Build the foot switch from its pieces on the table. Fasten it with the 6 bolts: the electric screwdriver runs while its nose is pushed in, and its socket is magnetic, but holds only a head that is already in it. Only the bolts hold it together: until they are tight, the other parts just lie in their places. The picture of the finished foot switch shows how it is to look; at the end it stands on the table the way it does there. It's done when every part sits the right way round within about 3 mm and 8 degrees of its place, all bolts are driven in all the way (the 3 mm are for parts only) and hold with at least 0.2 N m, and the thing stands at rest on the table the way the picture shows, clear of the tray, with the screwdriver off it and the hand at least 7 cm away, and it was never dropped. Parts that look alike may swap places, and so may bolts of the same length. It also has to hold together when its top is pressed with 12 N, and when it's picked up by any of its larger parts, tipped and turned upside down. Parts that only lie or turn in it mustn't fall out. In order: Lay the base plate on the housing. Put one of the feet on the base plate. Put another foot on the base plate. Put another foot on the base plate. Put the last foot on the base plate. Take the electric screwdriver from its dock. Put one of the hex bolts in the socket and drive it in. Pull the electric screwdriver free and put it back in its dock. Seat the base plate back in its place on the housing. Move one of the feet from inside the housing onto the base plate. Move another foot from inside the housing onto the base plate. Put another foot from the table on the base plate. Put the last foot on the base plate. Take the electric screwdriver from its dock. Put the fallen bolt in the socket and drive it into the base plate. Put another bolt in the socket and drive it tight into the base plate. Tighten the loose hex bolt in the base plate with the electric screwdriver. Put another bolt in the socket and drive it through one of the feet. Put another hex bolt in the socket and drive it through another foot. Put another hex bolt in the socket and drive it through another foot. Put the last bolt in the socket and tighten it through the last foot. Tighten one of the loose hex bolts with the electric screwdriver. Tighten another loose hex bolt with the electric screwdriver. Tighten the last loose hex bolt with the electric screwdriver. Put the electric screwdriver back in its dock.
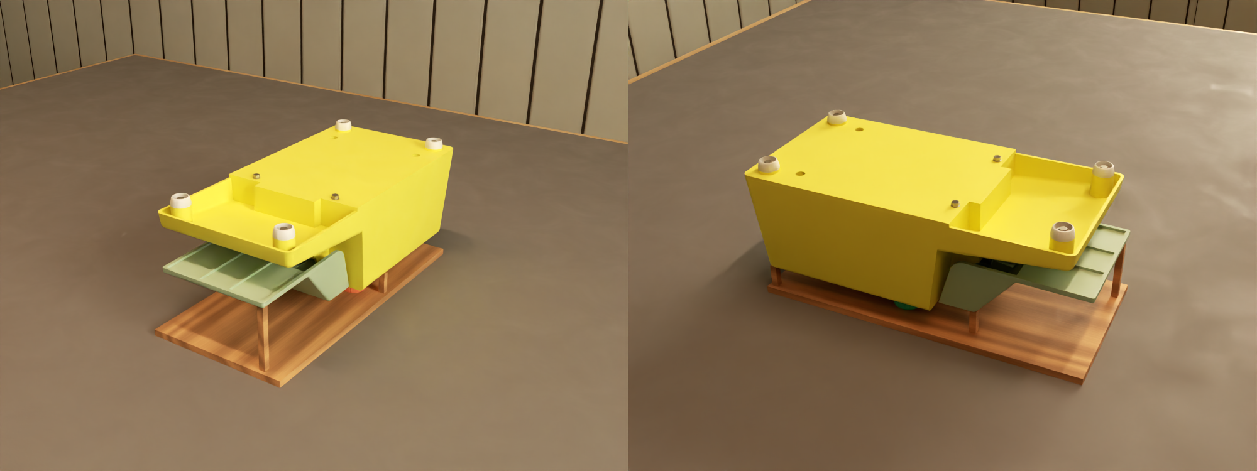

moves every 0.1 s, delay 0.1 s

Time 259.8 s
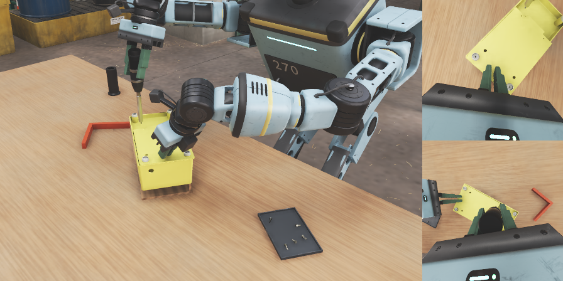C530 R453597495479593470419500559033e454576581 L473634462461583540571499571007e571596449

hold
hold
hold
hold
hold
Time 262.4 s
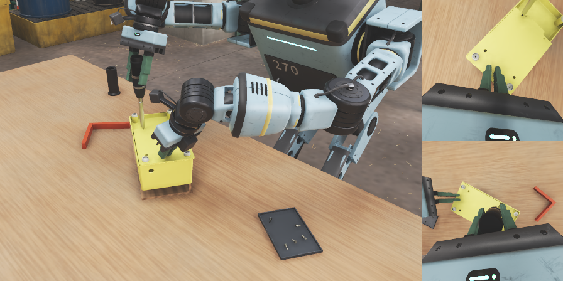C530 R454601495479593470419500559033e453578582 L473634462461583540571499571007e571596449

R500501500
R500501500
hold
hold
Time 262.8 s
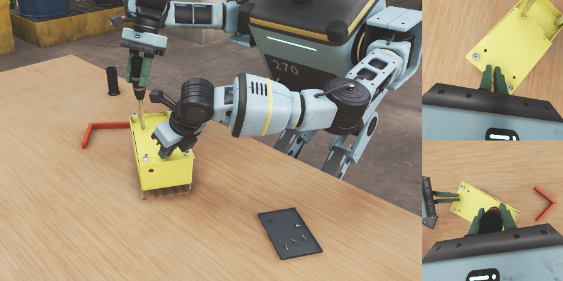C530 R454602495479593470419500559033e453579582 L473634462461583540571499571007e571596449

hold
hold
hold
hold
L500501500
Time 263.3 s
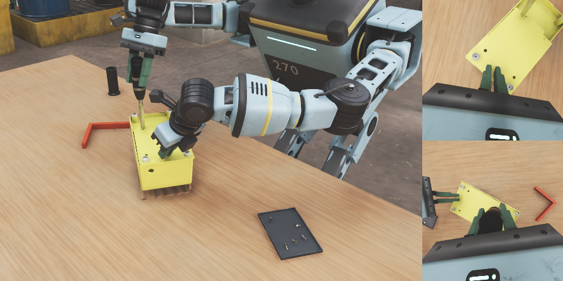C530 R454602495479593470419500559033e453579582 L473634462461583540571499571007e571596449

hold
L500502500
hold
L500501500
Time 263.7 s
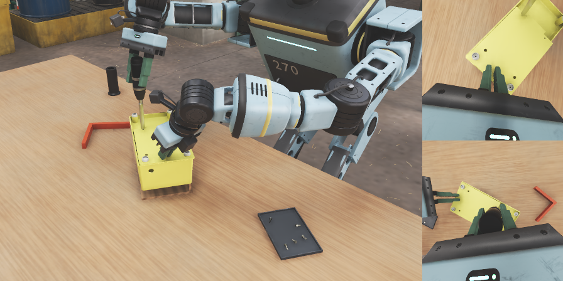C530 R454602495479593470419500559033e453579582 L473635462461583540571499571007e571596449

L500501500
L500502500
hold
hold
